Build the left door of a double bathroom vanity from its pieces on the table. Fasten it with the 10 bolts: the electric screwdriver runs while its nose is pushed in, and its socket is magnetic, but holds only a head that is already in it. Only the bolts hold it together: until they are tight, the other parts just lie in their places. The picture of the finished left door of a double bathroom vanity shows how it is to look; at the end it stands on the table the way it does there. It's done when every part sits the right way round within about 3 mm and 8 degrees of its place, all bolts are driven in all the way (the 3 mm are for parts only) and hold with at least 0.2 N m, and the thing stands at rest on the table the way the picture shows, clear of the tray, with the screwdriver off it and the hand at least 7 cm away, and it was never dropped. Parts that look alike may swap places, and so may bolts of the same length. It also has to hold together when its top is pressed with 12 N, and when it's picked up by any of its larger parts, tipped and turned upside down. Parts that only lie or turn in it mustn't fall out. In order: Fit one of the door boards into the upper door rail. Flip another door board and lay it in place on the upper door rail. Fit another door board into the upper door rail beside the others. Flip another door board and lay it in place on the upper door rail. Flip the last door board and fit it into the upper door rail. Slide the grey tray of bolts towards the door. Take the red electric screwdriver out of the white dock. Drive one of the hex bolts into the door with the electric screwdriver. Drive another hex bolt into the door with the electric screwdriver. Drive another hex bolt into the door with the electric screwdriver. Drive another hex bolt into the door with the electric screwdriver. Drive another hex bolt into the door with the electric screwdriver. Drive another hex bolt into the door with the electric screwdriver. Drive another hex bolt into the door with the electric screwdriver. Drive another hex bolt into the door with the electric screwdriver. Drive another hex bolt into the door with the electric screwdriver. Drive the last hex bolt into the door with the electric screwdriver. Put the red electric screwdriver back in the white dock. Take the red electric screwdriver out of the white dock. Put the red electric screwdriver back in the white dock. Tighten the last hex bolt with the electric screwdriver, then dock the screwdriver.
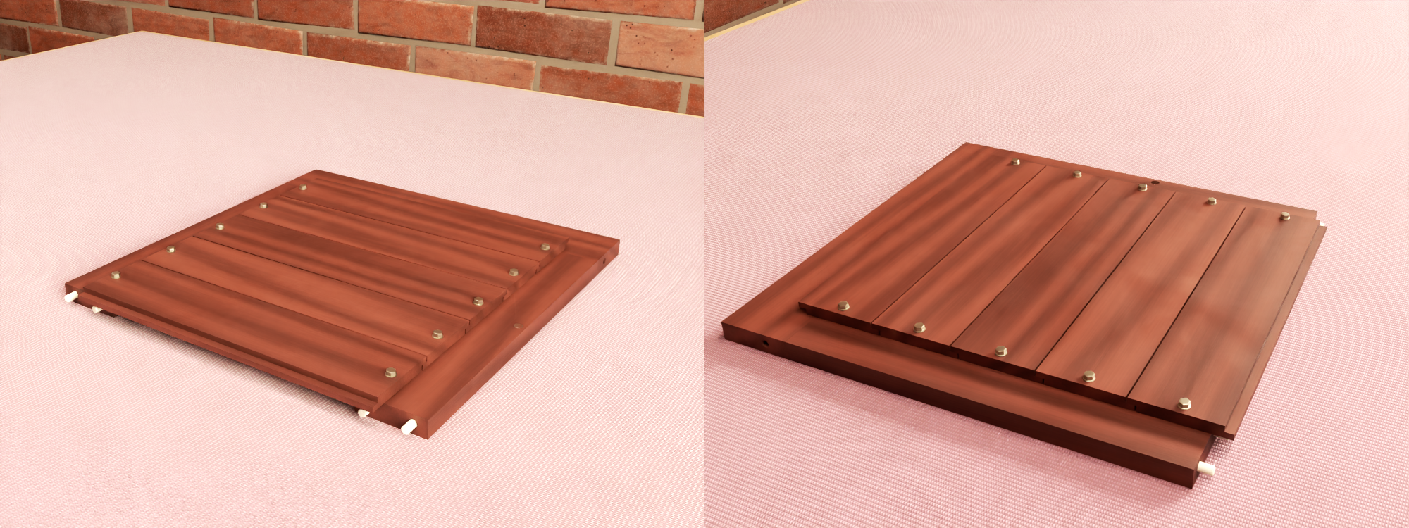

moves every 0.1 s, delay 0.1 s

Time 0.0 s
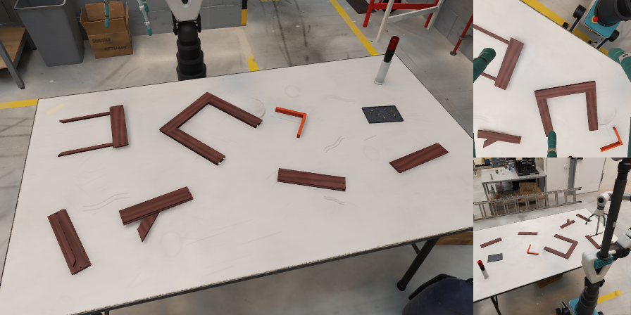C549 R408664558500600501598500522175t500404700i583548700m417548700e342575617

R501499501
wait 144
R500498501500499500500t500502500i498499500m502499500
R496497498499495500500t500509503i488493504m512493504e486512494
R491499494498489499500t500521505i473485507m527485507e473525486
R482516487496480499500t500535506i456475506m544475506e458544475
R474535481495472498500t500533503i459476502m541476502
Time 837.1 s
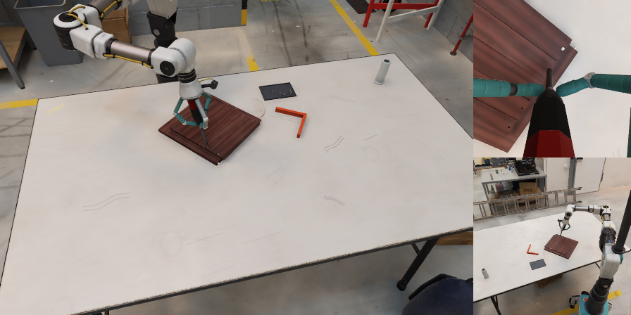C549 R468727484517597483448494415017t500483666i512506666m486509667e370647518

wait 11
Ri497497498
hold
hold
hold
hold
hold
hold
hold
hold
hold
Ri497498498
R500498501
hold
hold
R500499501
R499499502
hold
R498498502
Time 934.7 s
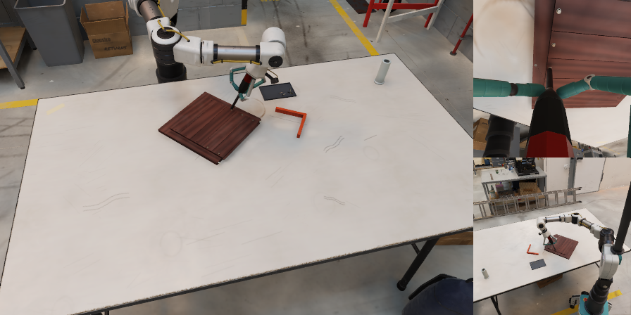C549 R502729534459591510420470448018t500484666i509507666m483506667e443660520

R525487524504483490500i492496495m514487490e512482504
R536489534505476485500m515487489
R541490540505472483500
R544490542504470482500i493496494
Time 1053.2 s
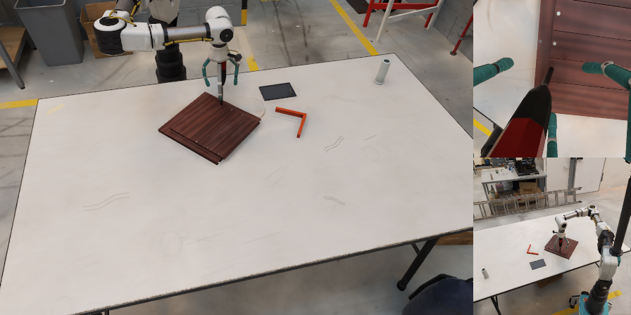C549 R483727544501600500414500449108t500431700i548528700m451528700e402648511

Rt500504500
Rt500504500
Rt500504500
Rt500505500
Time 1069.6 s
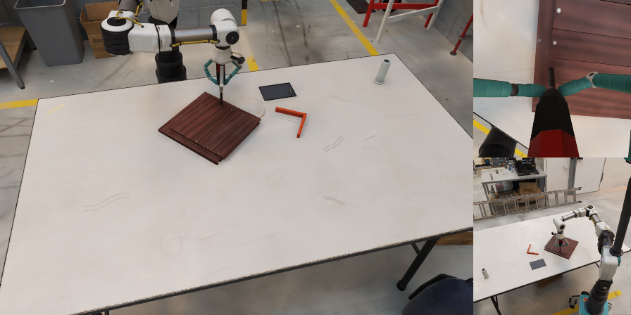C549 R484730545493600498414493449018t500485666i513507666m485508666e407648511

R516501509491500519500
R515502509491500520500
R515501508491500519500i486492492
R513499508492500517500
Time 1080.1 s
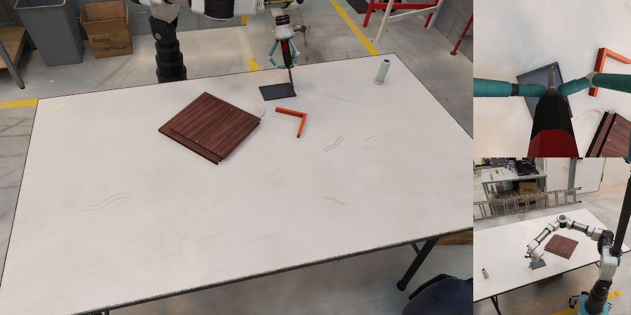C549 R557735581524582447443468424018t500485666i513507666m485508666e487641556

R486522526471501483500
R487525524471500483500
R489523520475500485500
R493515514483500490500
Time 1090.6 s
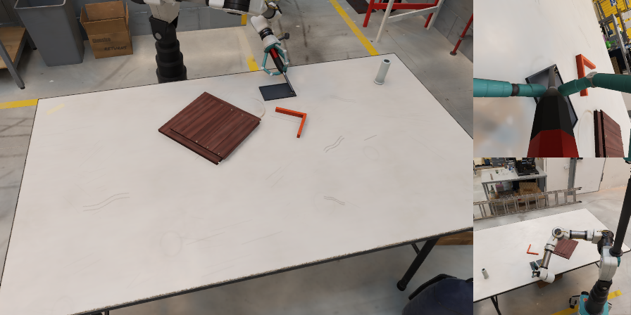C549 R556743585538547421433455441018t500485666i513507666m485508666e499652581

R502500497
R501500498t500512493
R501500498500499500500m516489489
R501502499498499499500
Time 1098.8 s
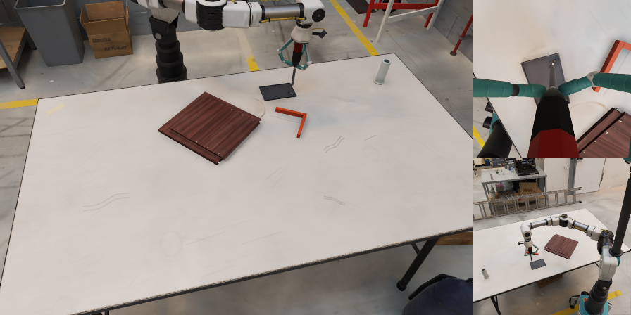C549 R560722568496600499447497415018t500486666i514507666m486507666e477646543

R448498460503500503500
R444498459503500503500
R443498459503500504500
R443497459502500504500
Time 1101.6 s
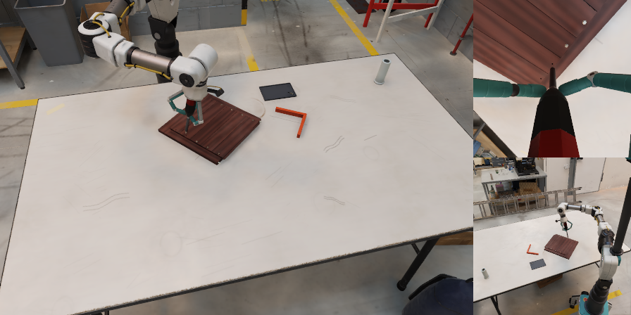C549 R455722494476596516447500415018t500486666i514508666m486507666e389650512

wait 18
Rt500509495
hold
hold
hold
hold
hold
R499499502
R498503504
R497508506
R498509505
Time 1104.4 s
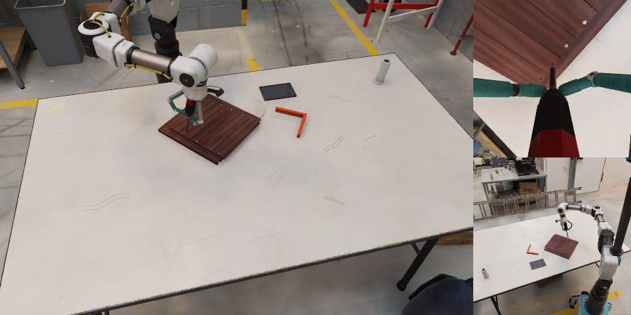C549 R455723495475596516447500415018t500486666i514508666m486507666e389651513

R499508504m519493488
hold
hold
Rm518492488
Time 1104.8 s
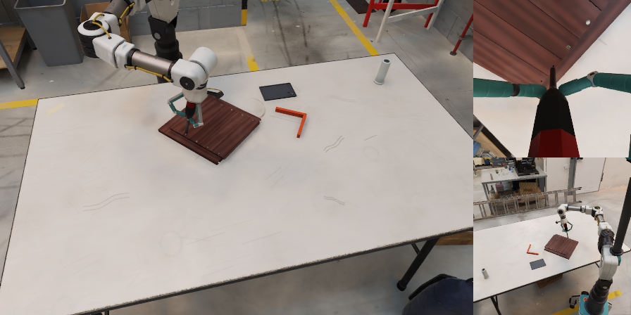C549 R455726496475596516447500415018t500486666i514508666m486508666e388651513

hold
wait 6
Ri483494490
hold
hold
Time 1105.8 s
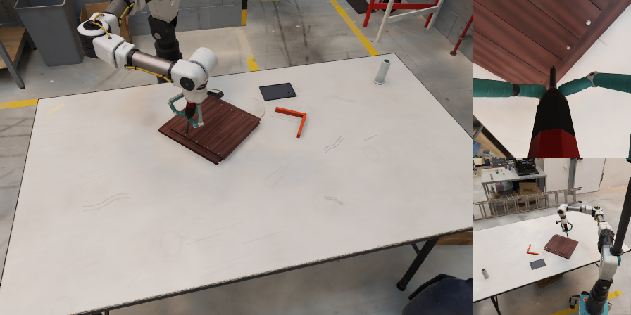C549 R455726496476596516447500415018t500486666i514508666m486508666e388651513

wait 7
Rm518493489
hold
hold
Rm519492488
hold
hold
Rm518493488
hold
hold
hold
hold
hold
R499498501
Rm519493488
R500499501
hold
R501499501m518493488
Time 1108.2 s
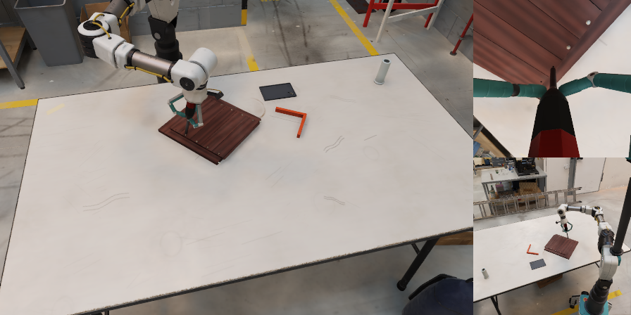C549 R455727496476596516447500415018t500486666i514508666m486508666e388651513

R501499501
R501499500
Rm519492488
hold
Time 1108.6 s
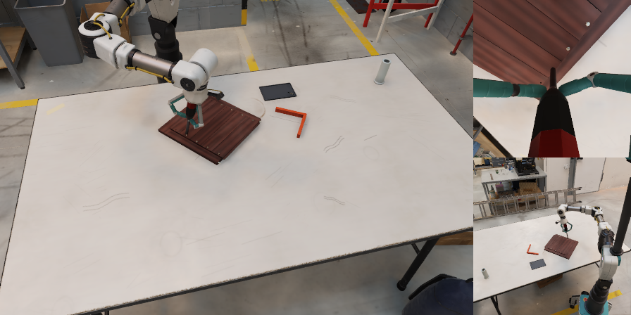C549 R455727495476596516447500415018t500486666i514508666m486508666e389651513

R501498501
Rm518493488
R498498502498499498500
R495497505496499495500
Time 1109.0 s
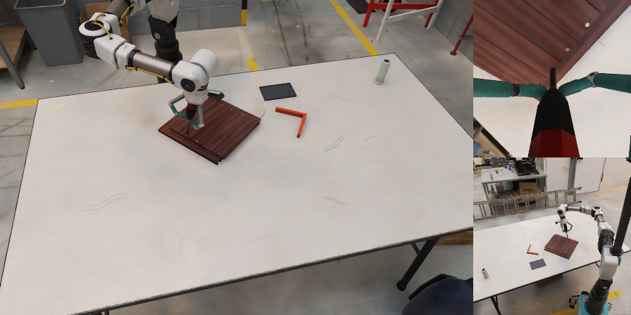C549 R455727495475596516447500415018t500486666i514508666m486508666e389651512

R492497507495500493500t500508496
R490497508494500491500
R491498508494500491500
R491497507494500491500
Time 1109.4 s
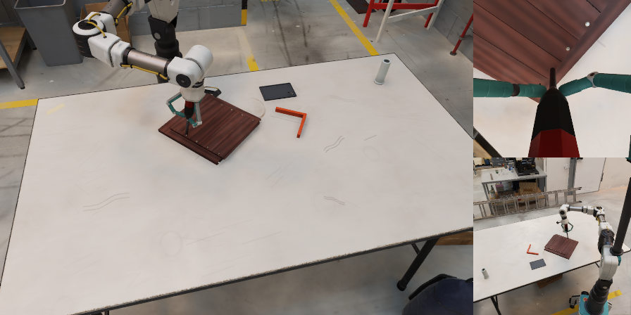C549 R454727496481598511447500415018t500486667i514508666m486508666e383651514

R491497507494500491500
R491497507494500491500
R491498507495500492500
R492499506496500493500
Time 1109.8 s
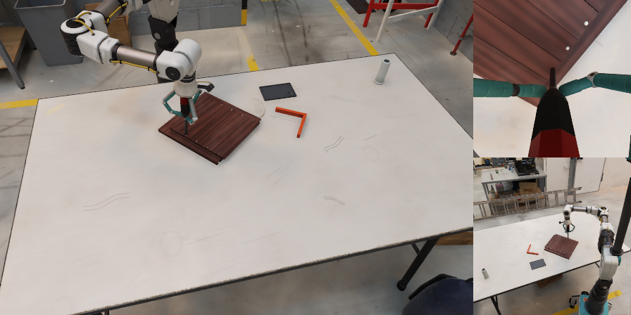C549 R452728498491600504448499415018t500486667i514508666m486508666e371652517

R495500504
R497501503m519493488
R499501502499500499500
hold
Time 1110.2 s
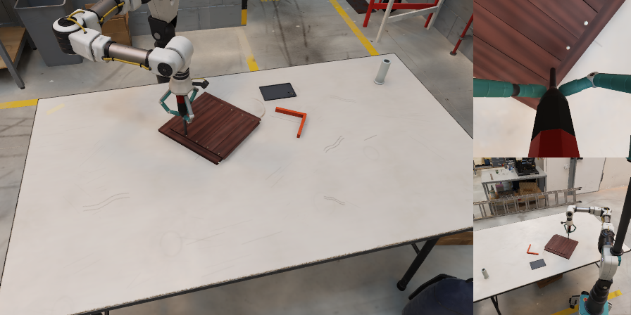C549 R451728499496600501447499415018t500486667i514508666m486508666e367652519

hold
Rm518493489
hold
Rm519493488
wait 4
Re502473500
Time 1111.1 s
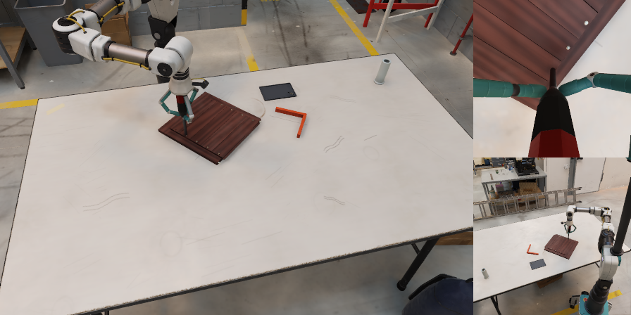C549 R451729499496600500447499415017t500486666i514508666m486508666e367652519

hold
Rm518493488
hold
Rm519493488
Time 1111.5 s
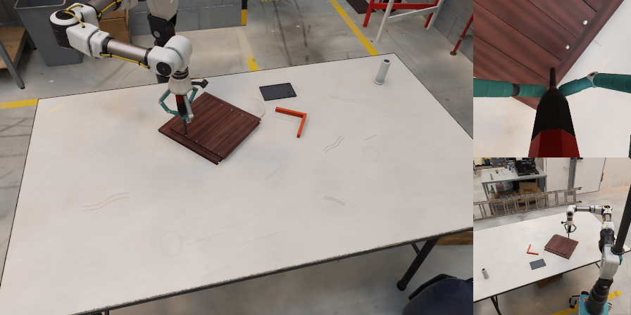C549 R450729499497600500447499415017t500486667i514508666m486508666e368645519

R500499501
Rm518493489
hold
Rm519493488
hold
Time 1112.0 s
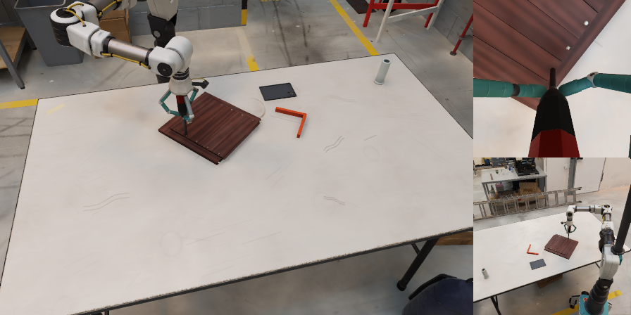C549 R451729499496600500447499415017t500486667i514508666m486508666e368645519

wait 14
R500500501
R500502501
R500504501
R500505501
hold
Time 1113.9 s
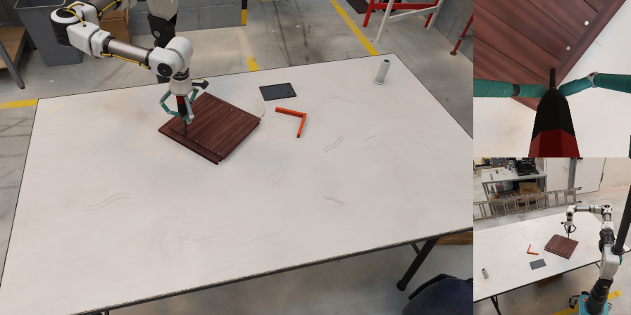C549 R451729499496600500447499415017t500486666i514508666m486508666e368645519

R499504501
hold
hold
hold
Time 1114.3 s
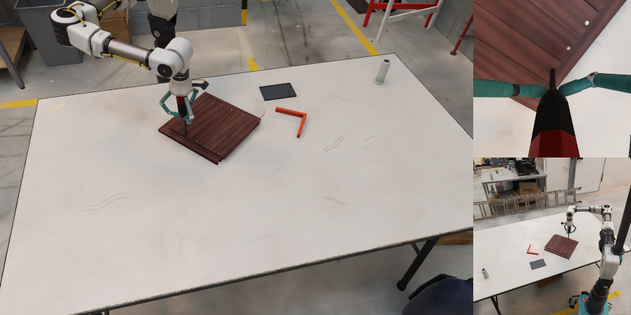C549 R451730499497600500447498415017t500486666i514508666m486508666e368645519

hold
hold
hold
hold
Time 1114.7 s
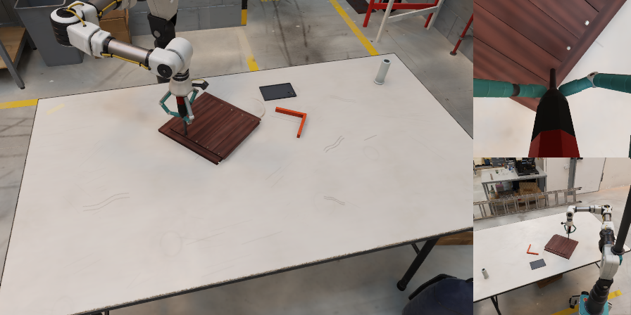C549 R450730499497600500447499415017t500486666i514508666m486508666e368645519

hold
R500503501
hold
hold
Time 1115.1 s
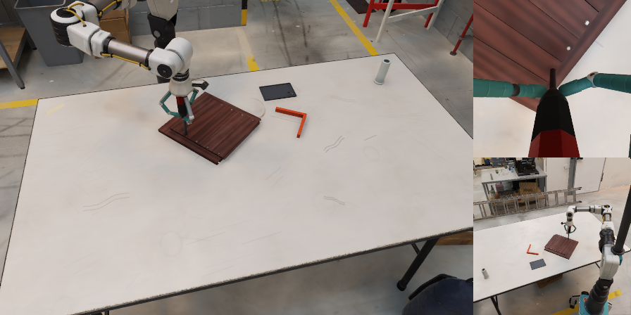C549 R450730499497600500447499415017t500486666i514508666m486508666e368645519

hold
hold
hold
hold
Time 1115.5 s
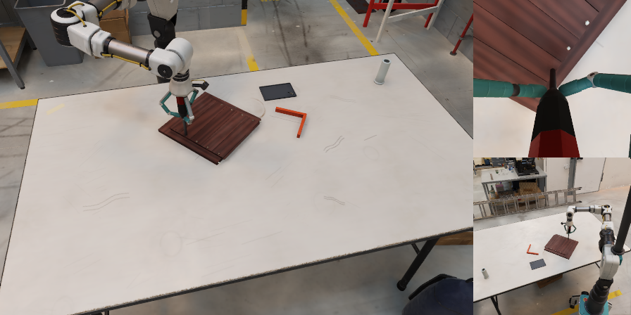C549 R451730499496600500447498415017t500486666i514508666m486508666e368645519

hold
R500503501
hold
hold
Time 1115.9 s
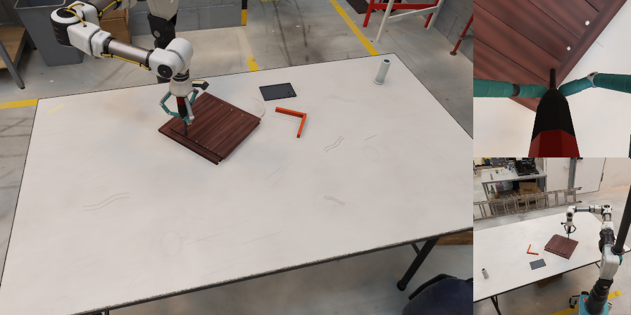C549 R451730499496600500447498415017t500486666i514508666m486508666e368645519

hold
hold
hold
hold
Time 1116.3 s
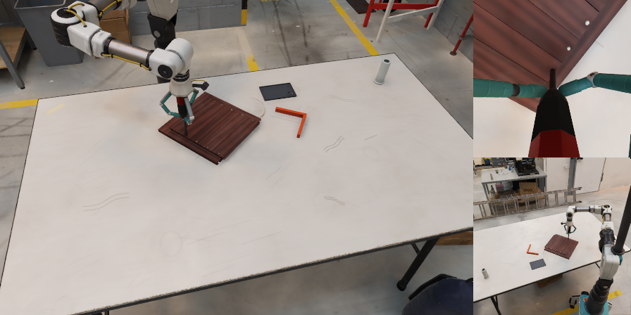C549 R451730499496600500447498415017t500486666i514508666m486508666e368645519

hold
hold
hold
hold
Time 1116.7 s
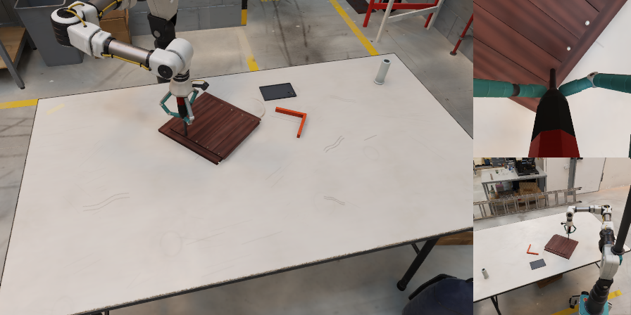C549 R451730499496600500447498415017t500486666i514508666m486508666e368645519

R499502501
R499504501
R499506501
hold
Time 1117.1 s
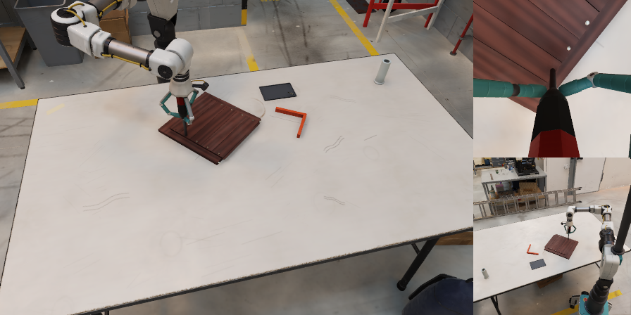C549 R451731499497600500447498415017t500486666i514508666m486508666e368645519

hold
R500505501
hold
R499505501
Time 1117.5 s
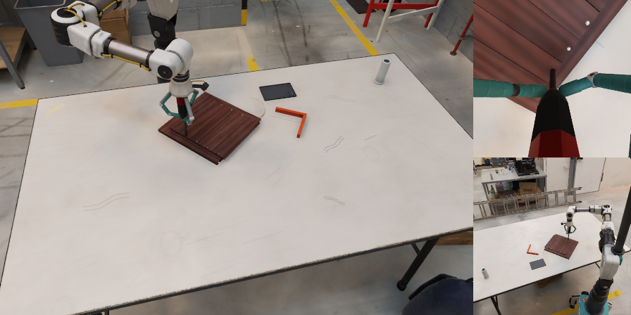C549 R451731499497600500447498415017t500486666i513508666m486508666e368645519

R499505501
hold
R499505501
hold
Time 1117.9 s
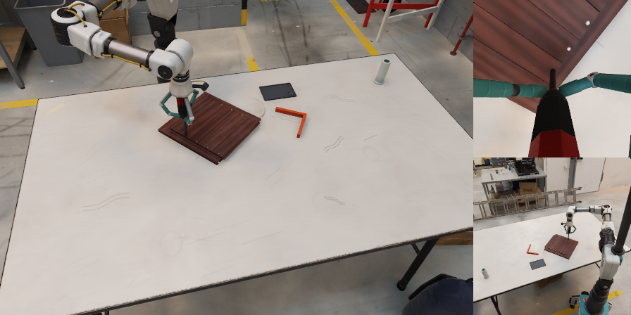C549 R451731499497600500447498415017t500486666i513508666m486508666e368645519

hold
R499505501t500508495
Ri482500491m514485488
Rt500508495i482504492m508480489
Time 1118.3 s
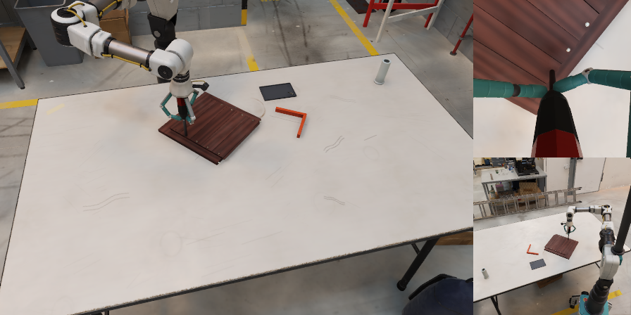C549 R451731499498600500448498414017t500487666i513497665m497518665e368645519

R498505501i484509493m504477490
Ri484509493m503477490
R498506502i484510493m503476489
Ri484511493m504475489
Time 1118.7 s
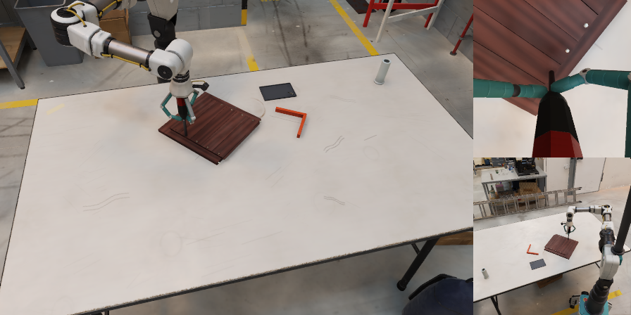C549 R451731498498600499448498415016t500487666i513498665m495517665e368645519

Rt500508495i484512493m503474489
Rm503473488
Rt500509495m503473489
Ri484511494
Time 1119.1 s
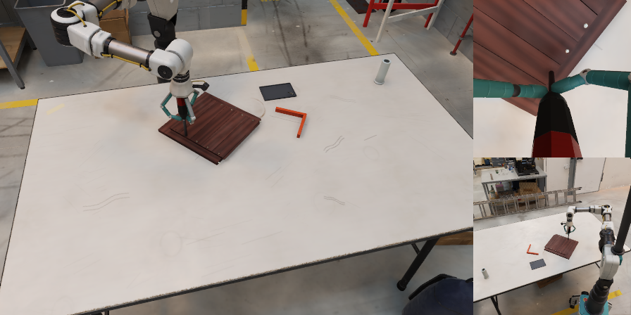C549 R451731498498600499448498415016t500487666i512499665m494517665e368645519

hold
hold
Ri484511493
hold
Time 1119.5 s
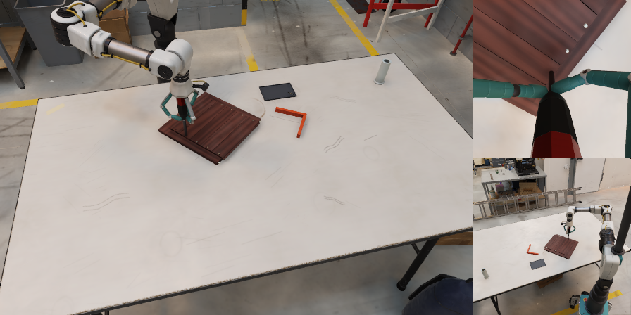C549 R451731498498600499447498415016t500487666i512499665m493517666e368645519

hold
hold
Rt500509494
hold
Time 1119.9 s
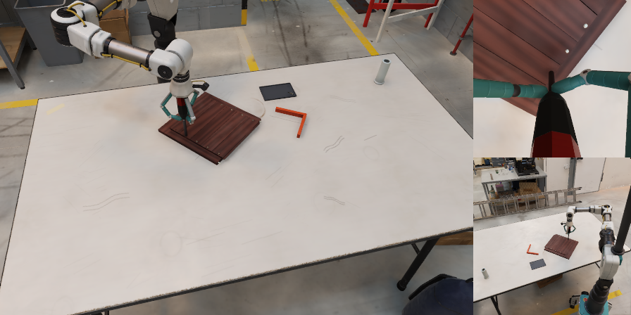C549 R451731498498600499447498415016t500487666i512499665m493517666e368645519

Rm504473489
hold
hold
hold
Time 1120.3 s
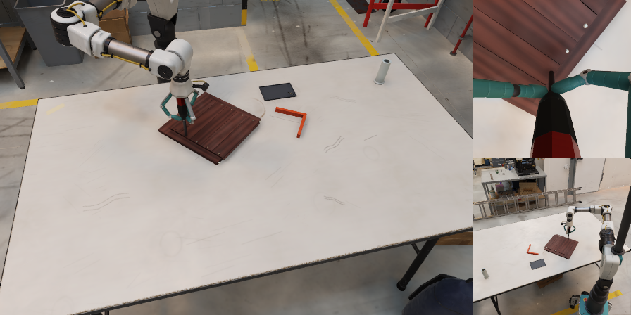C549 R451731498498600499447498415016t500487666i512499665m493517666e368645519

hold
Rm504473490
Ri484510493
hold
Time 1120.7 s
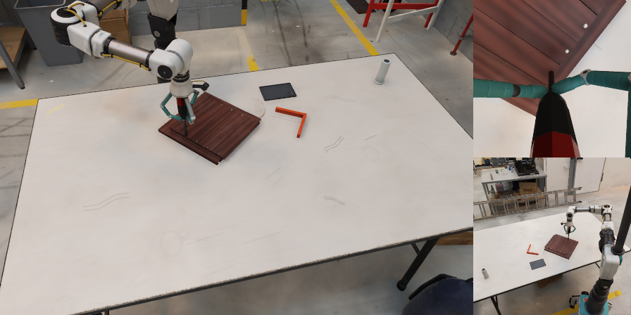C549 R451731498498600499447498415016t500487666i512499665m492516666e368645519

hold
hold
hold
hold
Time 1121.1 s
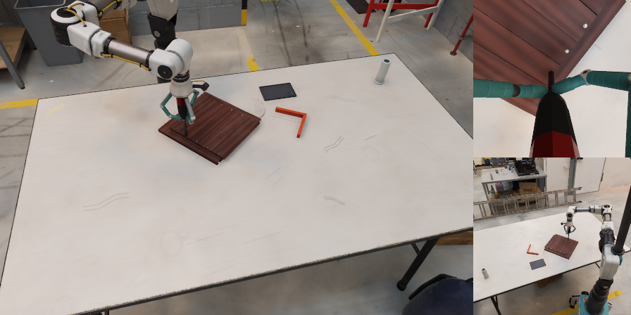C549 R451731498498600499447498415016t500487666i512500665m492516666e368645519

hold
hold
hold
Ri483510493
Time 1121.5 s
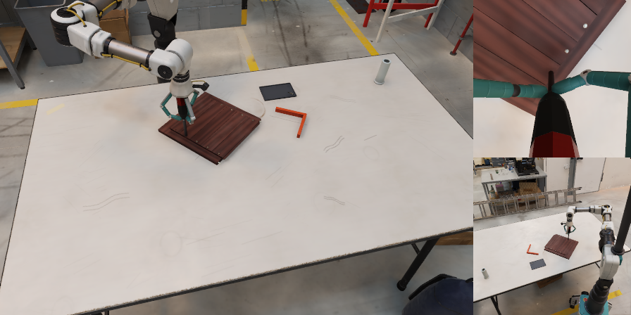C549 R451731498498600499447498415016t500487666i512500665m492516666e368645519

hold
hold
hold
hold
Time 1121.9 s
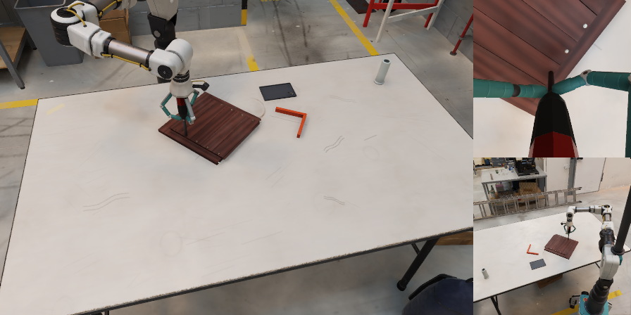C549 R451731498498600499447498415015t500487666i512500665m491516666e368645519

hold
hold
hold
hold
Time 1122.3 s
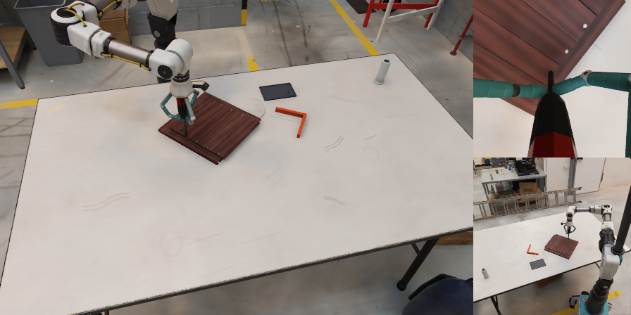C549 R451731498498600499447498415015t500487666i511501665m490515666e368645519

hold
hold
hold
hold
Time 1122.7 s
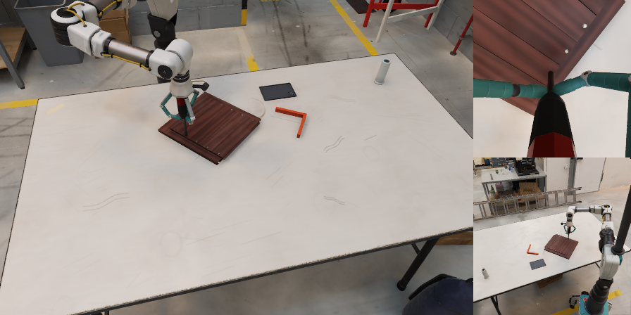C549 R451731498498600499447498415015t500487666i511501665m489515666e368645519

hold
hold
hold
hold
